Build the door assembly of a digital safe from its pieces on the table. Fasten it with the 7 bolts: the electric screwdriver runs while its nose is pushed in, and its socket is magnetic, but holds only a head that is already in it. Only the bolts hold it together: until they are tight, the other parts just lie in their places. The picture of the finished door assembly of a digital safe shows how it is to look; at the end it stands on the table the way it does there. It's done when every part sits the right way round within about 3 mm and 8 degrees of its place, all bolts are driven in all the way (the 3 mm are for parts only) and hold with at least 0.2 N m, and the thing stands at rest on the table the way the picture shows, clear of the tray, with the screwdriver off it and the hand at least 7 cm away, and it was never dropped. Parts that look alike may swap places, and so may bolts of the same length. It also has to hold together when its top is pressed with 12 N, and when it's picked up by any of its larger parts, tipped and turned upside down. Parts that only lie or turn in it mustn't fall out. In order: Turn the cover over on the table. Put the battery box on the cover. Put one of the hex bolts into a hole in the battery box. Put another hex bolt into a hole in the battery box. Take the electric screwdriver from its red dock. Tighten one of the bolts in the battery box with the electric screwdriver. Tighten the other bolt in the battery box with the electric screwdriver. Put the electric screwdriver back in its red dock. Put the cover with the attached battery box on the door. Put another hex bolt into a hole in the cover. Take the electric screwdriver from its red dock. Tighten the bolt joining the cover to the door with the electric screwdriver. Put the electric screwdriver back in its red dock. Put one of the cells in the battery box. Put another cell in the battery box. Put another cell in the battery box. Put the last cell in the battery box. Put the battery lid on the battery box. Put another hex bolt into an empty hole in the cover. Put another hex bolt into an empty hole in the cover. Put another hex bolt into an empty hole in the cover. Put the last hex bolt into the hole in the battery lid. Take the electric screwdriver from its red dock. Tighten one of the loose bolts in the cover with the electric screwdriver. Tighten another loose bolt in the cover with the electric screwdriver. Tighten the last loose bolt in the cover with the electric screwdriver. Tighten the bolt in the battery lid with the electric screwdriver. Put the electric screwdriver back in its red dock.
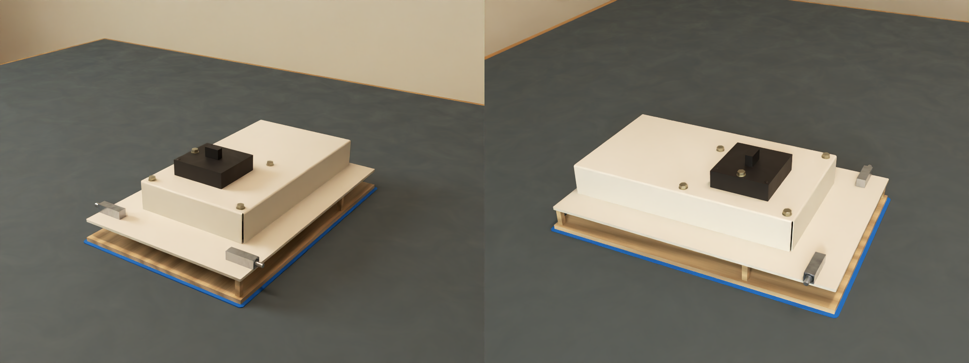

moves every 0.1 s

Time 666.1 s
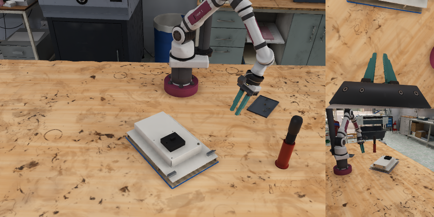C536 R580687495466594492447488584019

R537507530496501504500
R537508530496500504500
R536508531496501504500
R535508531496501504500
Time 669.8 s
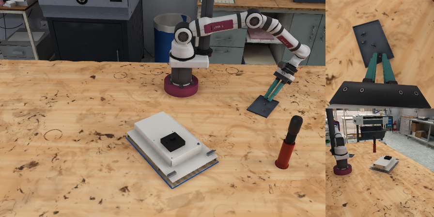C536 R628703540449582474455501589015

hold
R500502500
R500502500500500500494
hold
R500502500500500500494
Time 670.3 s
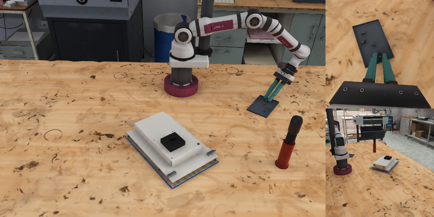C536 R628704540449582474455501589015

hold
R500502499500500500496
hold
hold
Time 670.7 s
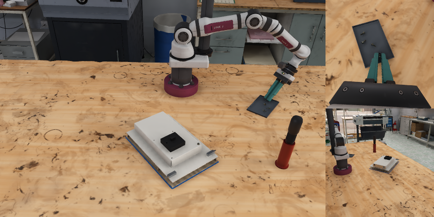C536 R628704540449582474455500589008

hold
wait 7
R499498499
R498492499
R495489497500497500500
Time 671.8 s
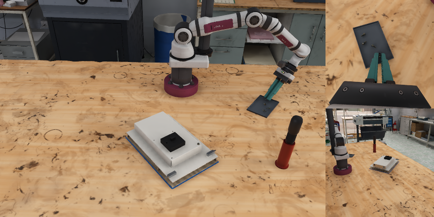C536 R627701540449582474455501589008

R490493493500493500500
R485496489500489500500
R481498486500487500500
R481499486499487501500
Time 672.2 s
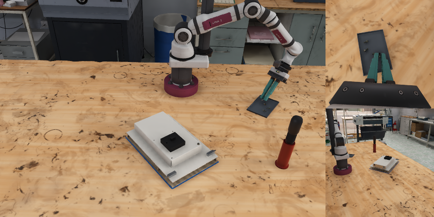C536 R621700536454583467443501582008

R483499488499489501500
R488500491500492500500
R493503495500495500500
R497506498
